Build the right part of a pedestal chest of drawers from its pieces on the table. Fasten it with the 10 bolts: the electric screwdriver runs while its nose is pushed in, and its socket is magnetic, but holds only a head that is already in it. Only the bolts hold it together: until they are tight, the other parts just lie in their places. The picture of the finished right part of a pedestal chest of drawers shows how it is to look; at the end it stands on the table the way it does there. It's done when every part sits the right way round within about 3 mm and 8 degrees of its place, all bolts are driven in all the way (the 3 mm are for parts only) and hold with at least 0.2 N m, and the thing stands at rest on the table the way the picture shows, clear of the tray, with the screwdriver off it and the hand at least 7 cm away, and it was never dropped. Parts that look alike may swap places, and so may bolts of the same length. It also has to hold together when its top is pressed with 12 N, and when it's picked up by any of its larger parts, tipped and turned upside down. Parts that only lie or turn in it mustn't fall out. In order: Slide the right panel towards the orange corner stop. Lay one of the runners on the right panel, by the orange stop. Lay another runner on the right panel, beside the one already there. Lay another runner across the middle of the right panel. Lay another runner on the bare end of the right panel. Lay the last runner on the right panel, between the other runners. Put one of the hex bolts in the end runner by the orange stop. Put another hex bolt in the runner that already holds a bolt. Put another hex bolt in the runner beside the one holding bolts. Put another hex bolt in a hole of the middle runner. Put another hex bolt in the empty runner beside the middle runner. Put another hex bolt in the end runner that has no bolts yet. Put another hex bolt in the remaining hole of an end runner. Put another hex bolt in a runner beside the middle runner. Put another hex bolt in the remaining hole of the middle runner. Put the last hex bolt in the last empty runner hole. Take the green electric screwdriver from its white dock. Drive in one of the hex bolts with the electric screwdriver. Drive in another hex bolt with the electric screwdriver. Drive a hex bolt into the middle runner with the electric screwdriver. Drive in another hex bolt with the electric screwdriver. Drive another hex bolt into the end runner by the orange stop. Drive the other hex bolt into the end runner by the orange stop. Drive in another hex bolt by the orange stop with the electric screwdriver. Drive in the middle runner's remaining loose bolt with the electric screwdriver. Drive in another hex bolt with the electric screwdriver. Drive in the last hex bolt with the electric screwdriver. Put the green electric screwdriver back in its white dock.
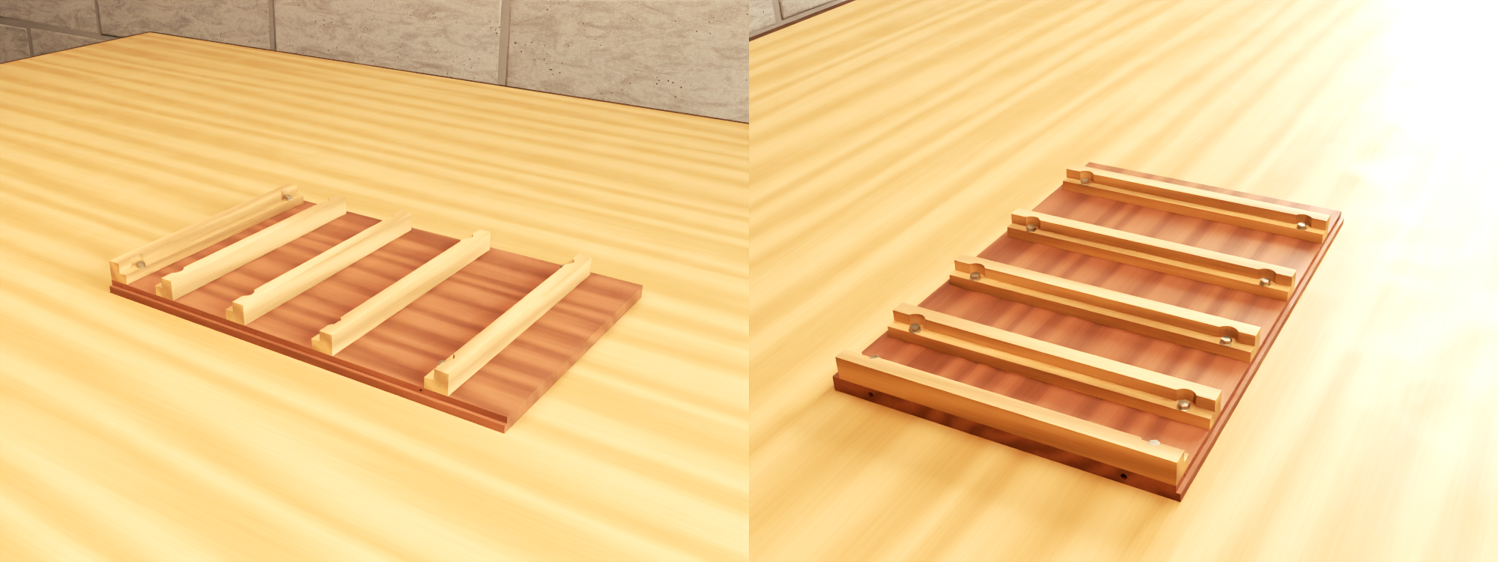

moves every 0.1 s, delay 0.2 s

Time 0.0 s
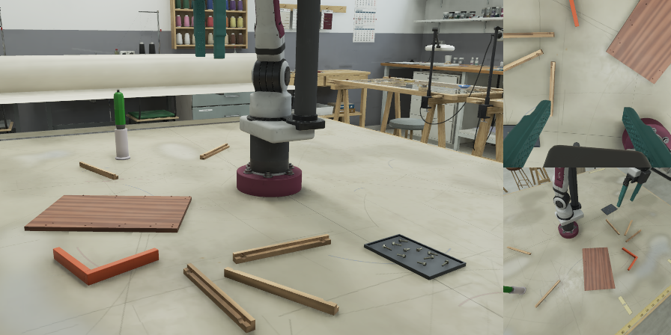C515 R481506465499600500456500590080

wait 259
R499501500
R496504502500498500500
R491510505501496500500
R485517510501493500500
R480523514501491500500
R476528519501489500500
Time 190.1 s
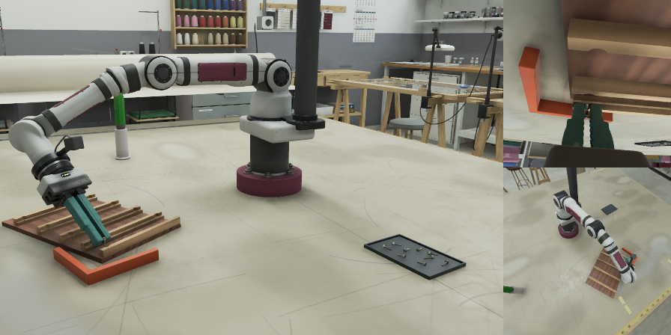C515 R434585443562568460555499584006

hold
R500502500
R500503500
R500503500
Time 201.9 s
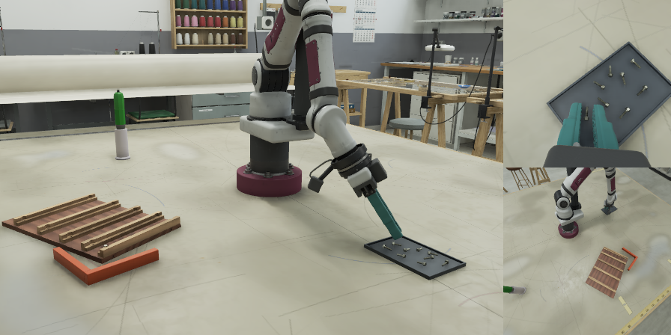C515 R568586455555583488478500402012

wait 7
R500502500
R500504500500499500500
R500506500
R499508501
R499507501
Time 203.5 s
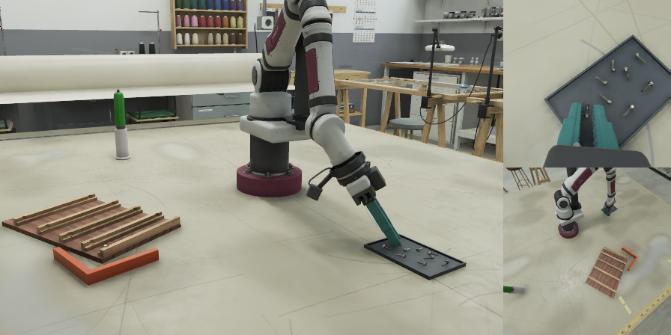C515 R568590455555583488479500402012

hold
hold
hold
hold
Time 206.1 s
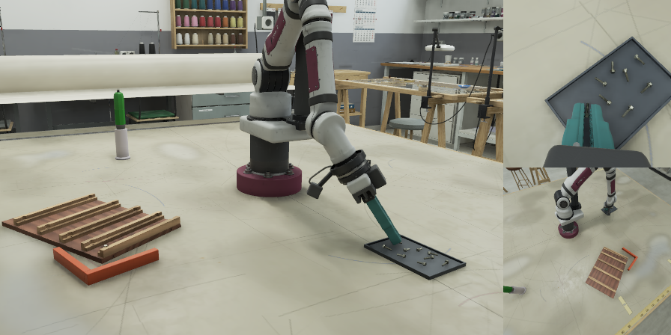C515 R568588455555583488479500402006

R470490496511518496500
R460493496514524495500
R455496496516528495500
R454499497517530494500
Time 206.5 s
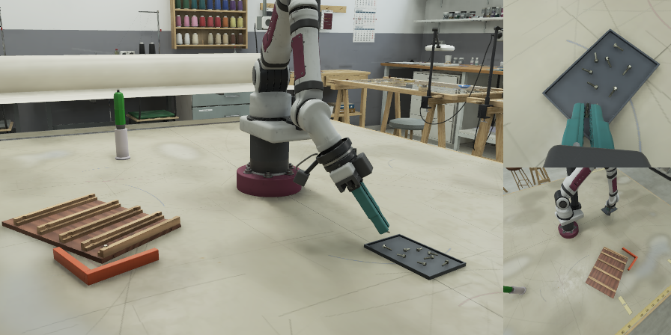C515 R557582453556582486459513410006

R455500498518531493500
R455501499518531493500
R454502501518530492500
R455501502518530492500
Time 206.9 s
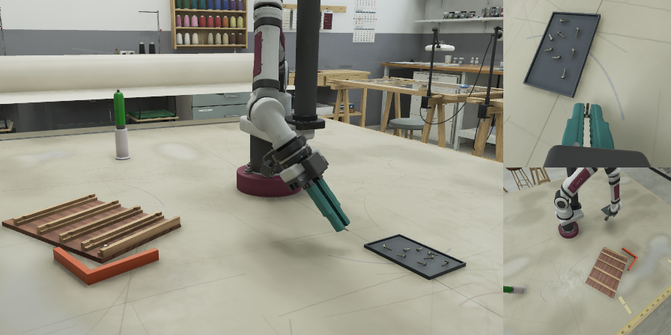C515 R540581452557580482430536438006

R457499504519530492500
R458499507519530491500
R457499509518529490500
R457499510518529490500
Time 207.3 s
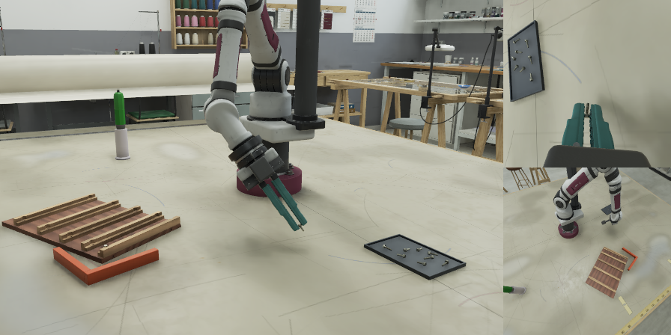C515 R518580453558578477419558493006

R458499510519529490500
R459498511519529489500
R461498512519529488500
R463500512519528488500
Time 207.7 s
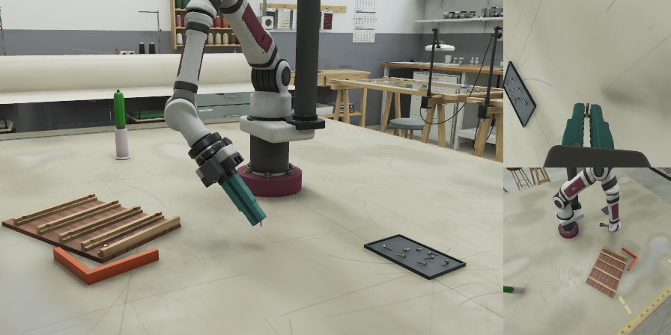C515 R501580457559576473434565537006

R463501512519528488500
R463500513519528487500
R464499515519527487500
R464499517520527486500
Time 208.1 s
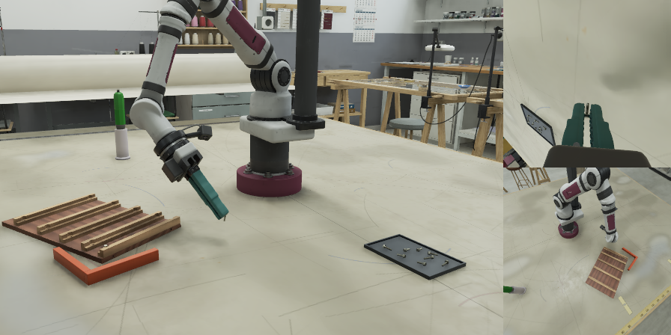C515 R485579462560573468470558576006

R465501519520527486500
R465501520519527486500
R467500520518525486500
R473503518516522487500
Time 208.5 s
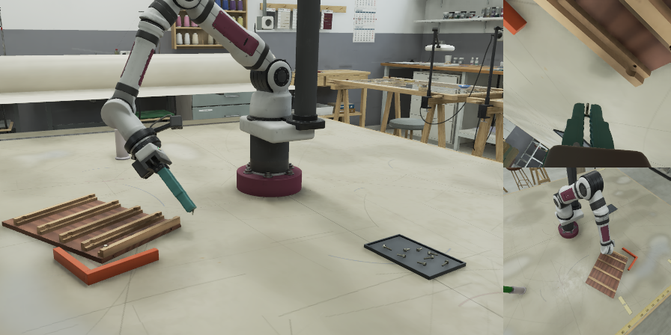C515 R467579471561570463522530593006

R479508516514518490500
R487511510509511493500
R494512504505506497500
R497510501502503499500
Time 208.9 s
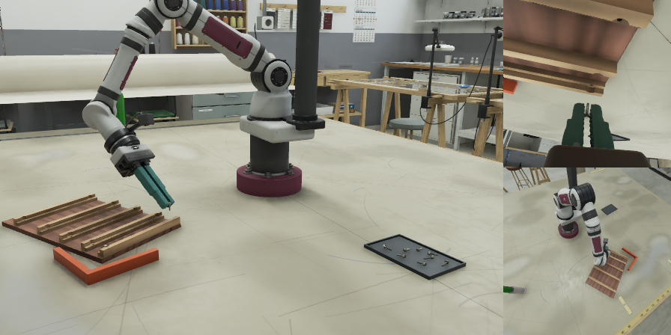C515 R457580478562568460550505586006

R499507500
R500504499
hold
hold
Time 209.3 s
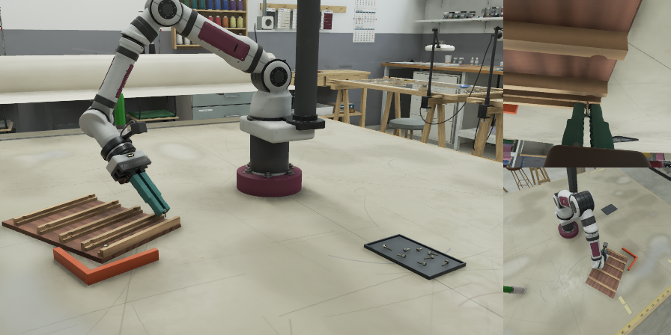C515 R455585479562567459555500583006

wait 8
R501500500
hold
R503500498
R504500498
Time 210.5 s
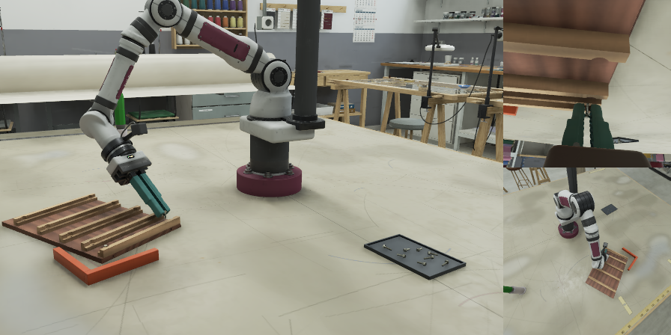C515 R455585478562567459555500583006

R505500498
R504500498
R503501498
hold
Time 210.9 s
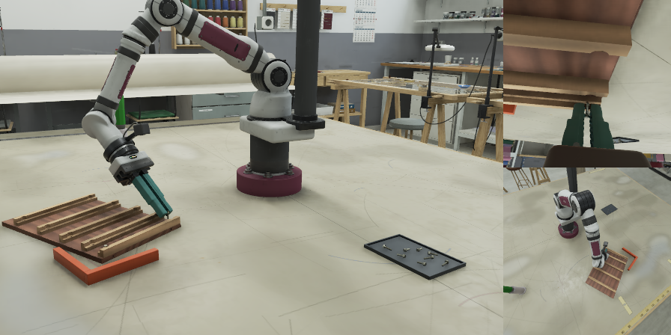C515 R457585478562568460555500583006

R501501500
R500502500
hold
R500501500
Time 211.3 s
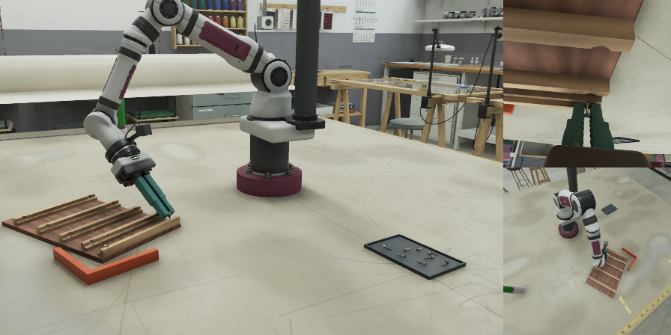C515 R458585477562568459555500583006

R500502499
R500503499
R500500500
hold
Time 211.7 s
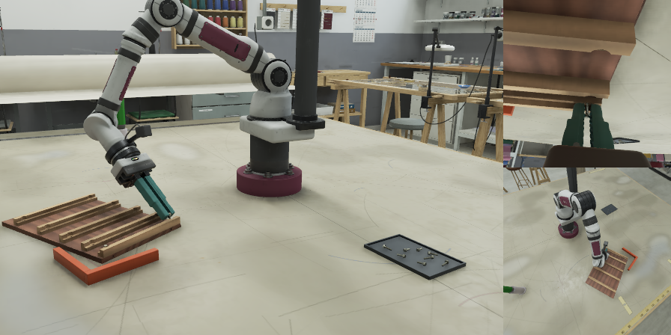C515 R457586477562567459555500583006

hold
hold
hold
hold
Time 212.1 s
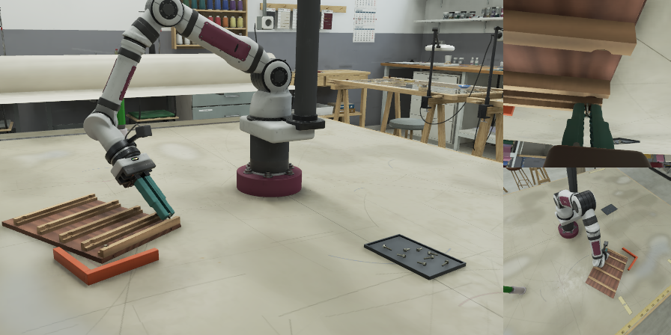C515 R457586477562567459555500583006

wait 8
R500499500
R500499501
hold
hold
R501501500
hold
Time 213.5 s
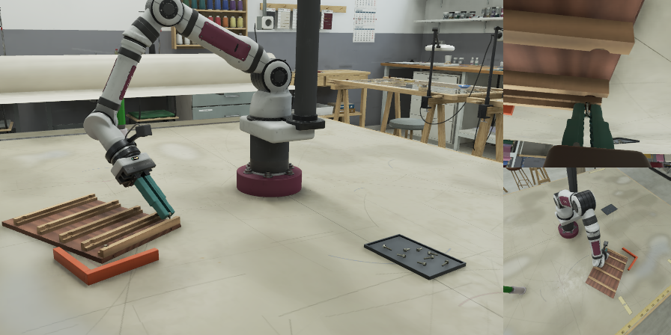C515 R457585477562567459555500583006

R500502500
R500503500
R500500500
hold
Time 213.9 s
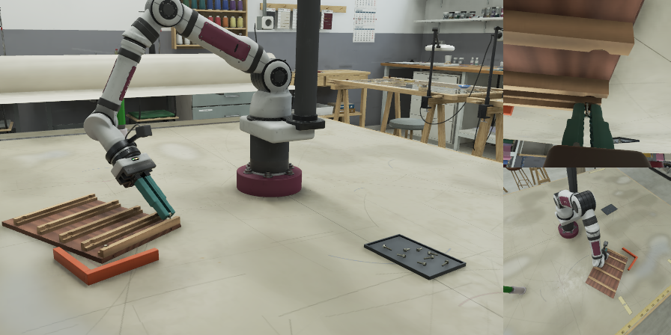C515 R458585477562567459555500583006

hold
hold
hold
hold
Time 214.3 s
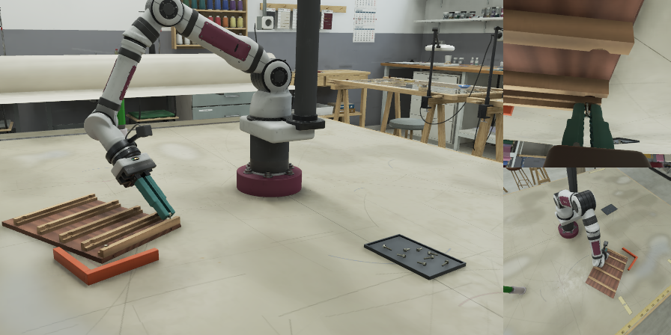C515 R458585477562568459555500583006

hold
hold
hold
hold
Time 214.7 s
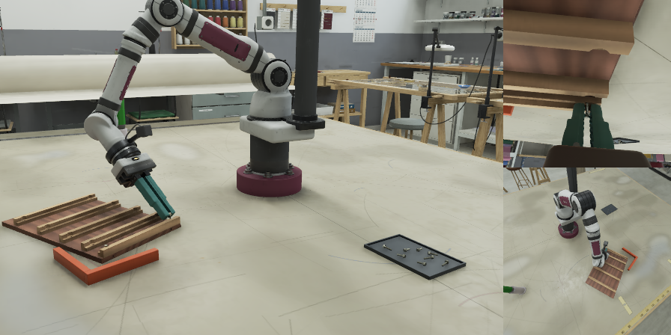C515 R458585477562567459555500583006

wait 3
R500499500
hold
hold
R500501500
hold
R499502499
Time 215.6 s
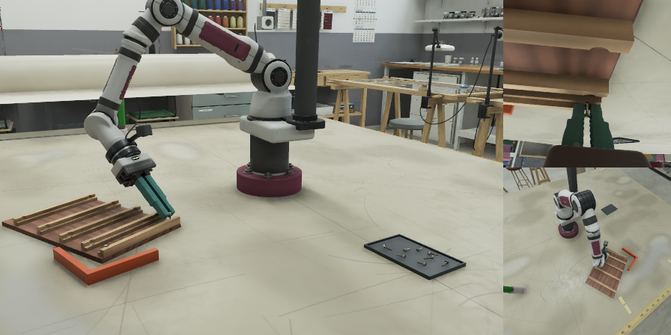C515 R458585477562568459555500583006

R499503499
R500500500
hold
hold
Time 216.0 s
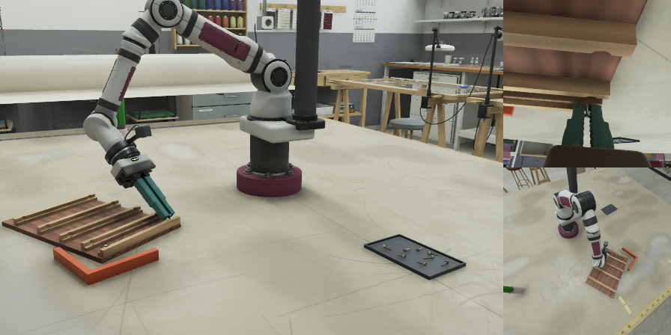C515 R457586477562567459555500583006

hold
hold
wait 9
R500499501
R500498500
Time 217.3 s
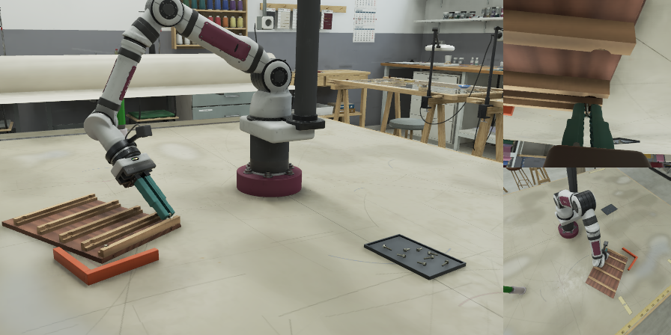C515 R458585477562567459555500583006

hold
R499500499
R499501499
R500502499
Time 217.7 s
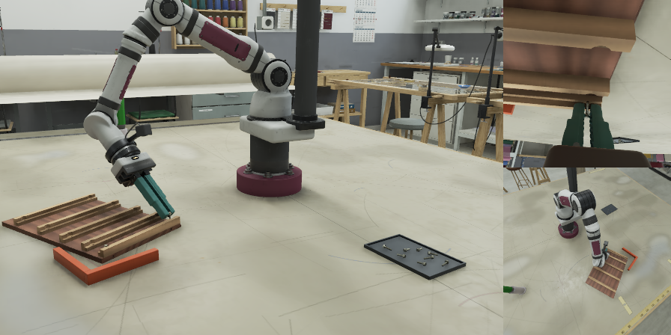C515 R457585477562567460555500583006

R500502500
R499502500
R499502500
R500502500
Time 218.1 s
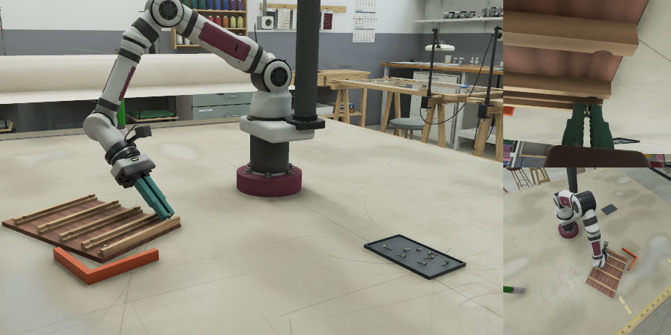C515 R457586477562567460555500584006

hold
hold
hold
hold
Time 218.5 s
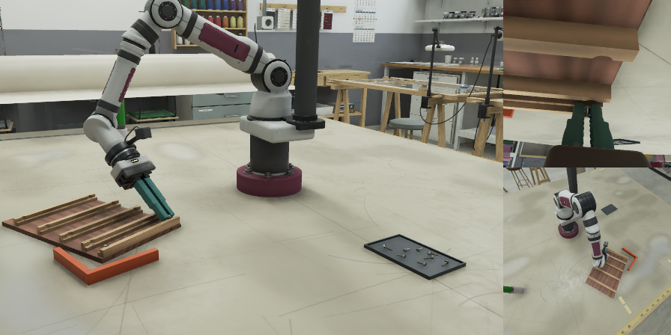C515 R457586477562567459555500583006

hold
hold
hold
hold
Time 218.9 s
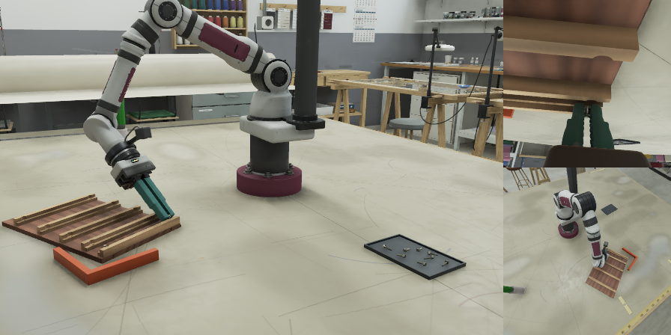C515 R457586477562567459555500583006

hold
hold
hold
hold
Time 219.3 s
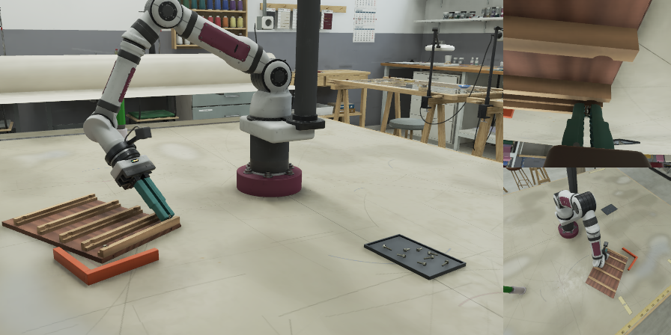C515 R457586477562567459555500583006

hold
hold
hold
hold
